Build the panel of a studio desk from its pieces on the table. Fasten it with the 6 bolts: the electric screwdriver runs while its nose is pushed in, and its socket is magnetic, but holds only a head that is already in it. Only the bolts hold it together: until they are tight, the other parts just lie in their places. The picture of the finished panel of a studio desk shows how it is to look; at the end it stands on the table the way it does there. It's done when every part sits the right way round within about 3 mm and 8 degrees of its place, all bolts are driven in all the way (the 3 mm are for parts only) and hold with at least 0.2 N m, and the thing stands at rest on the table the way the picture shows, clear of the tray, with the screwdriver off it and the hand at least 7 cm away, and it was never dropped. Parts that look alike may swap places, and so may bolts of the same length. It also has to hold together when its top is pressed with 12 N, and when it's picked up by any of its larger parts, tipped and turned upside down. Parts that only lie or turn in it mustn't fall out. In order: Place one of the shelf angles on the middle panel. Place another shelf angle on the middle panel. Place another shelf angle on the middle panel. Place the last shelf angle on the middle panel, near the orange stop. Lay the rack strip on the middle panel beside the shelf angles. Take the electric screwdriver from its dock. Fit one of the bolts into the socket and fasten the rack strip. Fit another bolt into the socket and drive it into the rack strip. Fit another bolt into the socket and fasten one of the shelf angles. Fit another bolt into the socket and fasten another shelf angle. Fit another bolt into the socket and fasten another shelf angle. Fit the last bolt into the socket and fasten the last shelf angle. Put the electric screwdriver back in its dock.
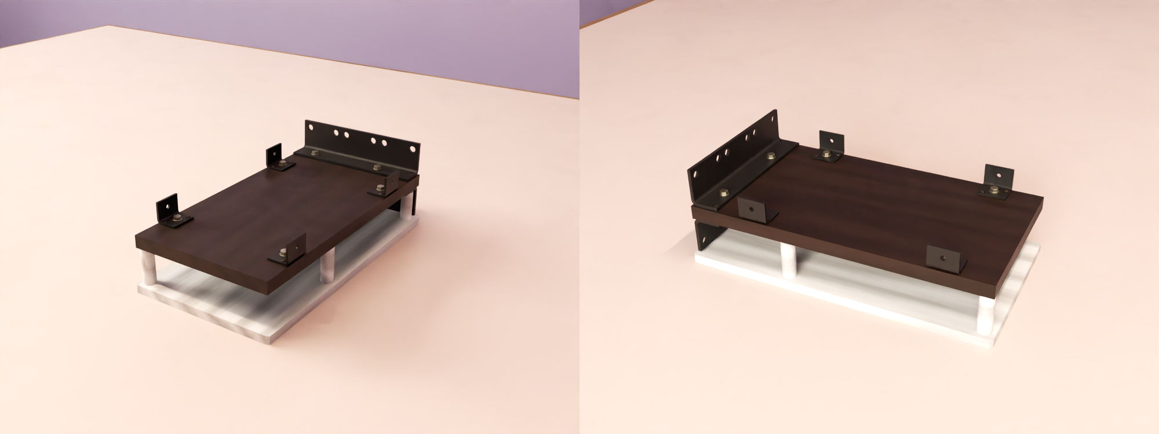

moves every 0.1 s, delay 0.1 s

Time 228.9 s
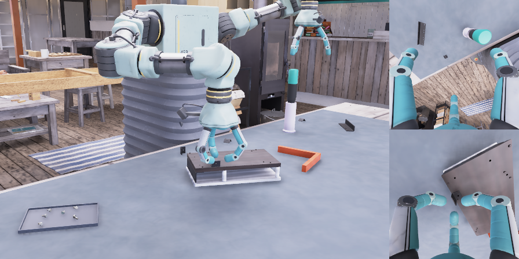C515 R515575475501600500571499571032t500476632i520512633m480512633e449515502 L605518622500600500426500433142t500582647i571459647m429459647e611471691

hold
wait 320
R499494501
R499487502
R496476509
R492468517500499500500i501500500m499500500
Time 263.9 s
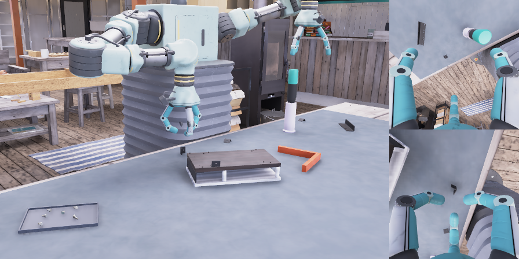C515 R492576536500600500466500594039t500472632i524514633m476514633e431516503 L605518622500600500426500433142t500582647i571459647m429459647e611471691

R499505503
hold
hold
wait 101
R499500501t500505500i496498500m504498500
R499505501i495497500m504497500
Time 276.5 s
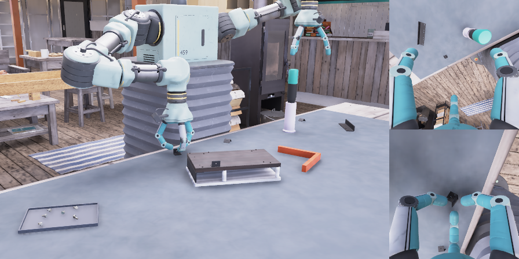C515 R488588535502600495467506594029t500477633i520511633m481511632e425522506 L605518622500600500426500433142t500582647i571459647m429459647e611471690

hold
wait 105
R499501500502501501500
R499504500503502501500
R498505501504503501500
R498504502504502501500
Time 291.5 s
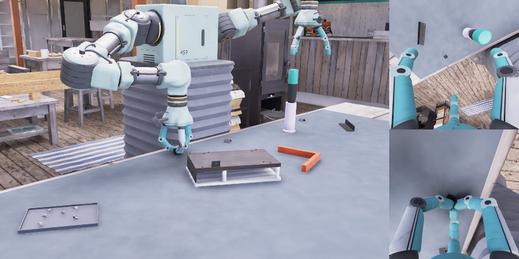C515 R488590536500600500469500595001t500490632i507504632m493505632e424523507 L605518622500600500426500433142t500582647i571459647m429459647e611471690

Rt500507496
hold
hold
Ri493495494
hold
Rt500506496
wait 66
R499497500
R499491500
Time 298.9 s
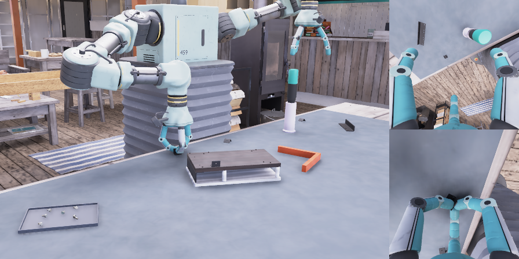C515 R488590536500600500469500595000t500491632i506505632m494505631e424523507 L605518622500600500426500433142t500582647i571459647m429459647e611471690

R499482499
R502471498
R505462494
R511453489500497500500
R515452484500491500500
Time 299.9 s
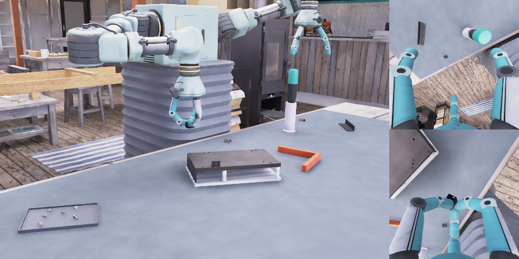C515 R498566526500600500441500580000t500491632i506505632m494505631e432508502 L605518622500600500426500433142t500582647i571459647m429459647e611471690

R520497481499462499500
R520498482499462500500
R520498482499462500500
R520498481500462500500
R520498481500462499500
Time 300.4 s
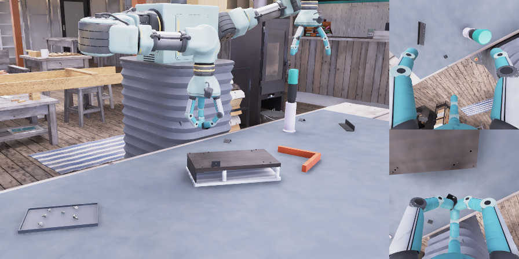C515 R508565517500600500406500534000t500491632i506505632m494505631e440502500 L605518622500600500426500433142t500582647i571459647m429459647e612470691

R520499481500463499500
R521499482499462500500
R520500481499462500500
R520499481499462500500
R519499481500463500500
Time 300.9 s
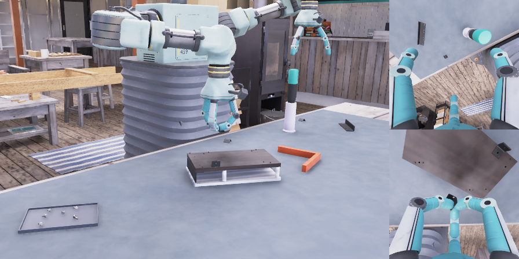C515 R517565508500600500403500476000t500491632i506505632m494505631e448498500 L605518622500600500426500433142t500582647i571459647m429459647e612470691

R519499482500462500500
R520499482500462500500
R520499482499462499500
R521498482499462499500
R521498481499462500500
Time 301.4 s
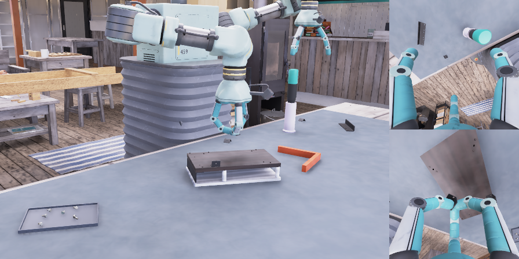C515 R527566500500600500433500426000t500491632i506505632m494505631e457494500 L605518622500600500426500433142t500582647i571459647m429459647e612470691

R520498481500462500500
R520500481500463500500
R521501481500463500500
R521504481499465500500
R520506481499469500500
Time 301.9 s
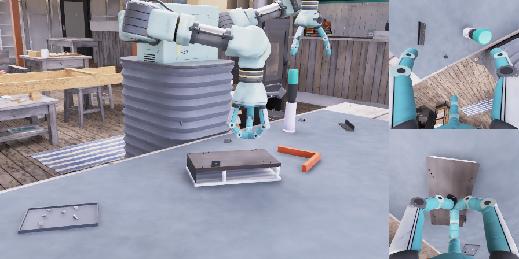C515 R536566491500600500484500401000t500491632i506505632m494505631e468492502 L605518622500600500426500433142t500582647i571459647m429459647e612470691

R518511483499477500500
R515516485500486500500
R513519488500493500500
R510518490
R507513493
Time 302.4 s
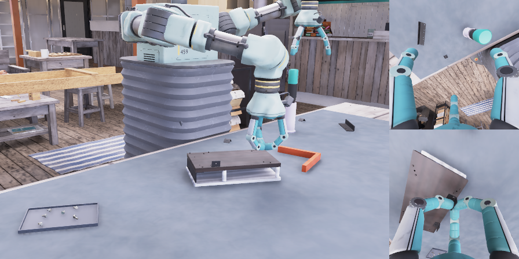C515 R545572483499600500517500401000t500491632i506505632m494505631e479496506 L605518622500600500426500433142t500582647i571459647m429459647e612470691

R503507496499500499500
hold
hold
R498498501
hold
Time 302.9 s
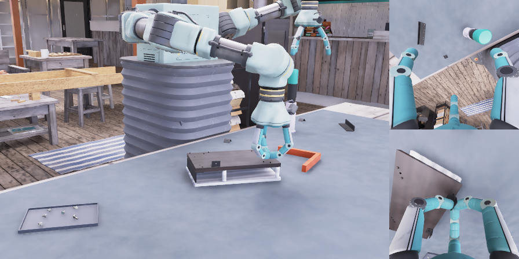C515 R547576481500600499518499402000t500491632i506505632m494505631e483499507 L605518622500600500426500433142t500582647i571459647m429459647e611470691

hold
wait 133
R498500500
R498504500499499500500
R498507500
R498507500498499500500
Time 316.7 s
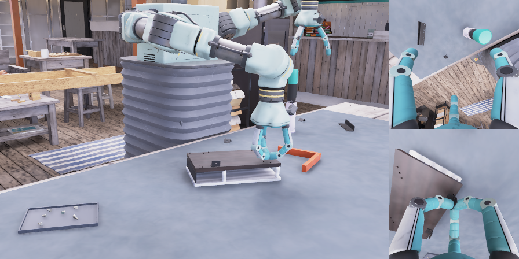C515 R547576481500600498518498402000t500491632i506505632m494505631e482499507 L605518622500600500426500433142t500582647i571459647m429459647e612470691

R499505500
R498503500
hold
R499500500
R499500500
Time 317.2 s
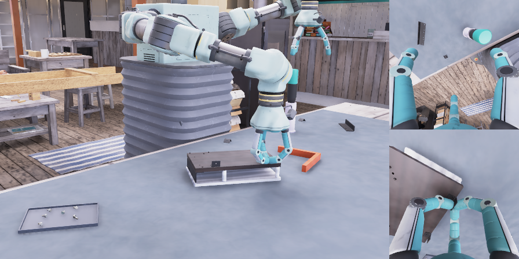C515 R547579481500600497519497402000t500491632i506505632m494505631e483501507 L605518622500600500426500433142t500582647i571459647m429459647e612470691

hold
hold
hold
hold
hold
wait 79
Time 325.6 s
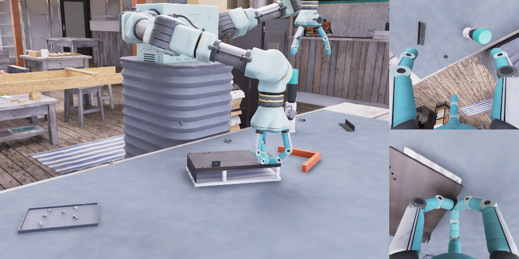C515 R547579481500600497519497402000t500491632i506504632m494505631e483501507 L605518622500600500426500433142t500582647i571459647m429459647e612470691

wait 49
Rt500504497i495497496m504497496
Rt500501499i499499499m501499499
R498498501t500499500i501500500m499500500
Rt500497500i502501500m498501500
Ri502501500m498501500
hold
Rt500497500i504502500m497502500
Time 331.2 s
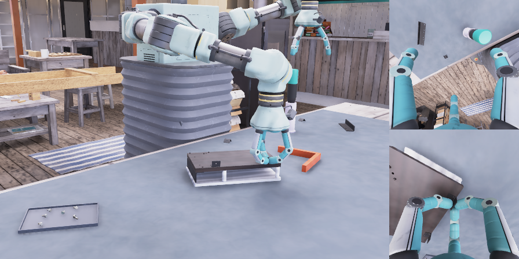C515 R547579481500600497519497402005t500488632i508506632m492506631e483501507 L605518622500600500426500433142t500582647i571459647m429459647e612470691

Rt500498500m497502500
Rm497501501
Ri502501501m497501501
R499498500t500495501i505502501m494502501
R499497500
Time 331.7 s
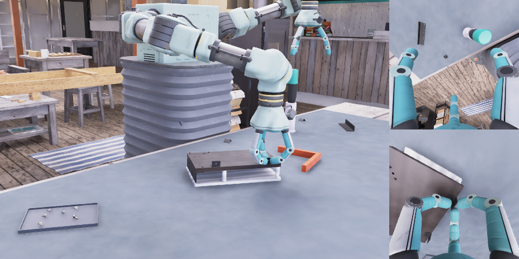C515 R547579481500600497519497402012t500486632i512508632m488507632e482501507 L605518622500600500426500433142t500582647i571459647m429459647e612470691

R499496501t500495500i505502500m495502500
R499496501t500494500i506503500m494503500
R498495500i505503500
R498494500m497502500
R498493500
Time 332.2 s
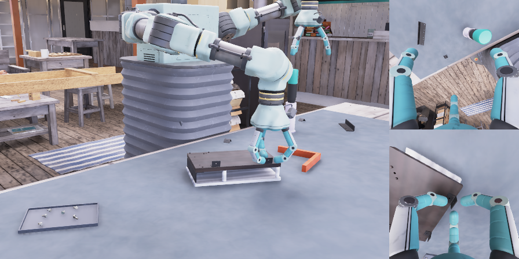C515 R547578481500600497519497402030t500477633i520511633m480511632e483500507 L605518622500600500426500433142t500582647i571459647m429459647e612470691

R499492501
R499492501
hold
hold
hold
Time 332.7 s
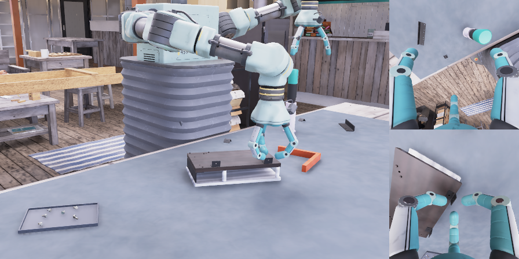C515 R547575481500600497519497402031t500476633i521512633m479512632e482499507 L605518622500600500426500433142t500582647i571459647m429459647e612470691

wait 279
R498495501
R498489501
R497479506
R495470517
R491467531500504499500t500499500i501500500m499501500
R489473544500511499500
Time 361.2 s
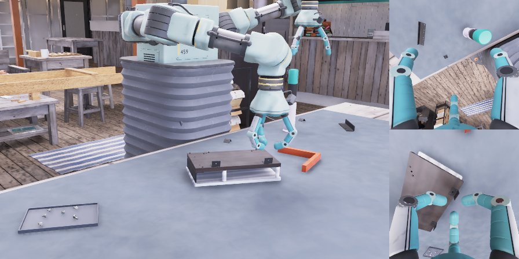C515 R546568484500600497519497402031t500476633i521512633m479512632e480494506 L605518622499600500426500433142t500582647i571459647m429459647e612470691

R488483551501517498500
R488492554501521498500e485501496
R488497553501522498500t500499500i501501500m499500500
R488500553501523498500
R489498551501523498500t500499500m499501500
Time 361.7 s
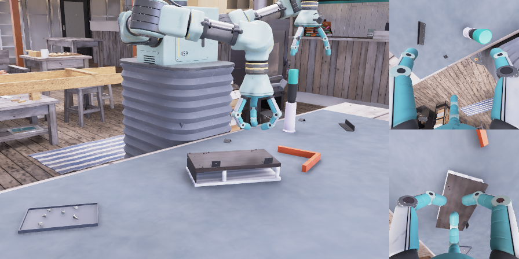C515 R541563507502600497491497400034t500475633i522512633m478512633e471490503 L605518622499600500426500433142t500582647i571459647m429459647e611471691

R488498551502523498500
R488498551502523498500t500499500i501501500m499501500
R488498552502523497500
R488498552501523497500t500499500
R488498550501522498500t500499500
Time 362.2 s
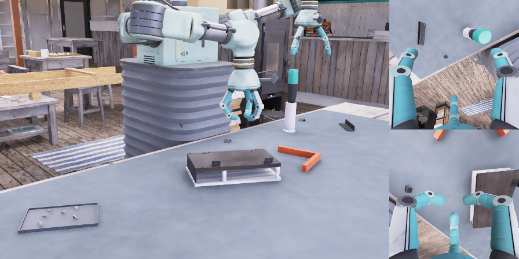C515 R537562530505600497457499410037t500474633i523513633m477513633e470492503 L605518622500600500426500433142t500582647i571459647m429459647e611471691

R488498550502522498500t500499500i501500500m499500500
R487500550502523498500
R486504550502521498500t500499500
R488509545502518498500
R490514538502514499500e520525508
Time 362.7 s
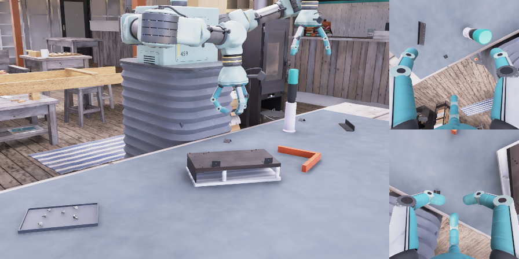C515 R532563552507600497430503429039t500473633i524513633m476513633e477497505 L605518622500600500426500433142t500582647i571459647m429459647e611471691

R492518528501510499500
R494520521501506499500
R495524515500503499500
R496526512
R497528511
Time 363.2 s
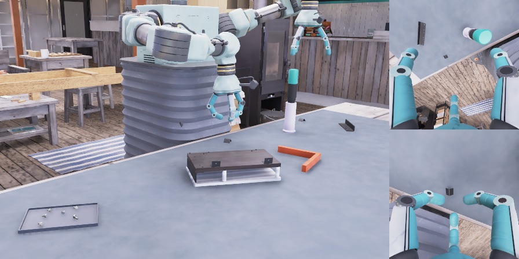C515 R529572564508600497421504438039t500472633i524514633m476513633e484507508 L605518622500600500426500433142t500582647i571459647m429459647e611471690

R497526509
R497523508
R497516506
hold
R499502501
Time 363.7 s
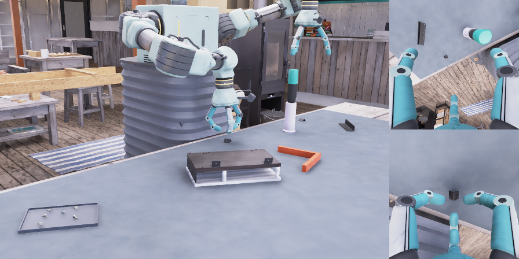C515 R528582567508600497421504438039t500472633i524514633m476513633e486515510 L605518622500600500426500433142t500582647i571459647m429459647e611471690

hold
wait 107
R499500500
R499504500
R499510500t500501500
R500515500
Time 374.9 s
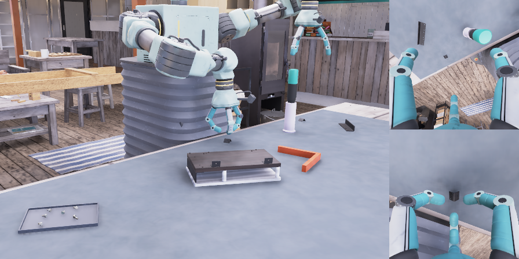C515 R529583567508600497421504438039t500472633i524514633m476513633e486516511 L605518622500600500426500433142t500582647i571459647m429459647e611471690

R501517500
R501515500
R500512500
R499507500500500500500
hold
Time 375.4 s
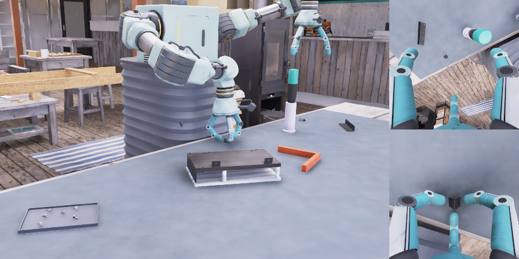C515 R529590567508600497421504438038t500473633i524514633m476513633e486521512 L605518622500600500426500433142t500582647i571459647m429459647e611471690

hold
Rt500504500i496498499m504498500
Rt500505500i495497499
Rm504498500
Rt500503500i496498500m504498500
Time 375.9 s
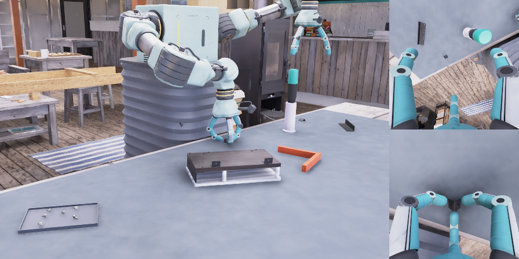C515 R529591567508600497421504438031t500477633i520512632m479512632e486521512 L605518622500600500426500433142t500582647i571459647m429459647e611471690

Rt500503500i496498500m504498500
Rt500503500i496498500m504498500
Rt500503500i496498500m504498500
Rt500504500i496498500m504498500
Rt500499500i500500501m504497500
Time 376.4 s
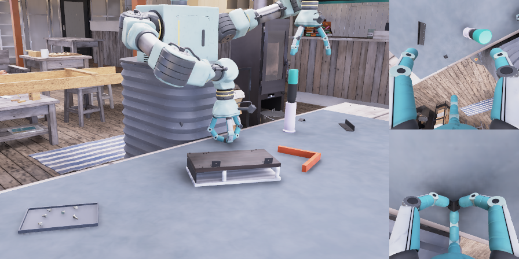C515 R529591567508600497421504438021t500481633i516509633m485509633e486522512 L605518622500600500426500433142t500582647i571459647m429459647e611471690

Rt500500499i498499499m501499499
Rt500503497i495497496m504498497
Rt500503498
Rt500503499i496497498m503498498
hold
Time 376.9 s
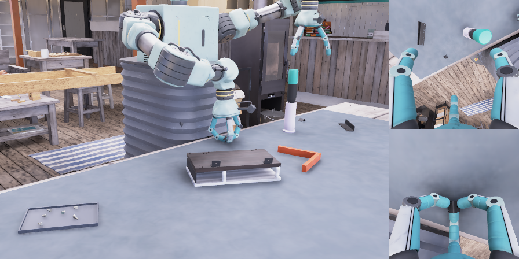C515 R529591567508600497421504438015t500483631i513508631m488507631e486521512 L605518622500600500426500433142t500582647i571459647m429459647e611471690

Ri498498500
Rt500503499
hold
R500499500501500502500
R501499499502500504500
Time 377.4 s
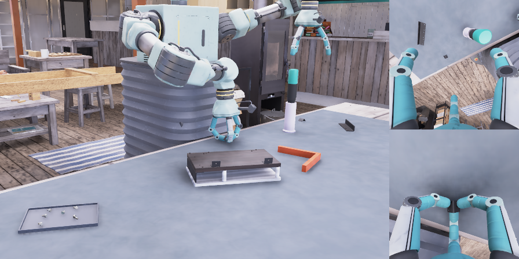C515 R529591567508600497421504438013t500483632i513508631m489506630e486521512 L605518622500600500426500433142t500582647i571459647m429459647e611471690

R503498499502500505500
R503498498502500505500
R503498499502500505500t500502499i498497499m503499499
R503498499502500505500t500502499i496498498m503499499
R503498499502500504500t500503499i495498498m504498499
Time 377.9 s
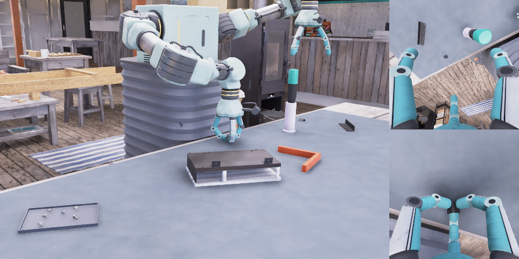C515 R531591567500600500421500438009t500486631i511505631m490505630e488520512 L605518622500600500426500433142t500582647i571459647m429459647e611471690

R503498498502500504500t500503499i495498498m503498499
R503499498502500503500t500503499i496498498m504498498
R503499498501500503500t500504499i495497497m505498497
R503499498501500503500t500504499i494497497m506497497
R502499498i494497496m507497496
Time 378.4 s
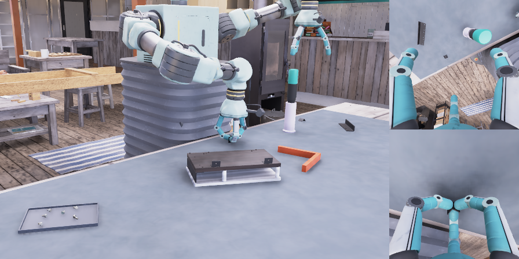C515 R532590566494600503421497438004t500489630i508504630m492504630e489520513 L605518622500600500426500433142t500582647i571459647m429459647e611471690

R501499499499500498500
R499499500497500493500t500502499i495498497m505498497
R498499501497500493500t500501500i498499499m502499499
Rt500499500i501500500m499500500
R499500500500500498500t500498500i502501500m498501500
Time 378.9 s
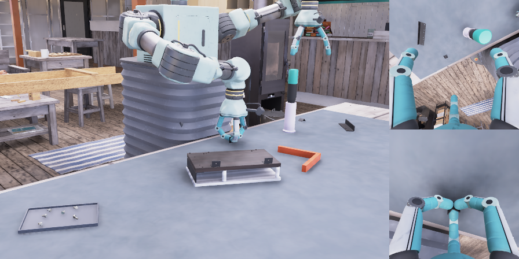C515 R533590566499600500421499438003t500489631i508504631m492504630e489520513 L605518622500600500426500433142t500582647i571459647m429459647e611471690

R499500500t500496500i503502500m497502500
Rt500495500i504503500m496503500
Rt500491501i509506501m491506501
Ri509505502m492505502
Rt500495501i507504502m493504502
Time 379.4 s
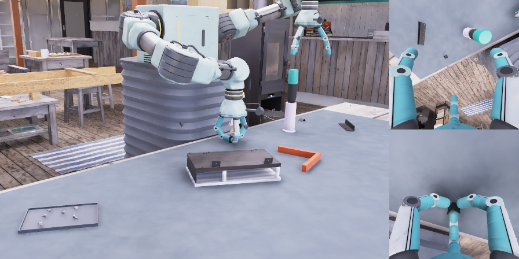C515 R533591566500600500421500438019t500481631i515508631m485508631e488520513 L605518622500600500426500433142t500582647i571459647m429459647e611471690

Rt500498501
Rm498502501
hold
R499498500t500499500
R499493500
R499487500500499500500
R498484500500495500500
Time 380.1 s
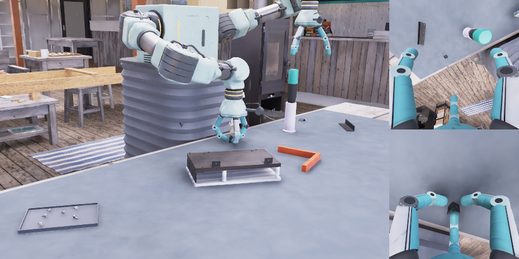C515 R533590566500600501421500438029t500477632i520511632m480512633e489520512 L605518622500600500426500433142t500582647i571459647m429459647e611471690

R498486499500490500500
R498490499500484500500
R498494498500480500500i501501500m499500500
R498497499500478500500
R498498498500477500500
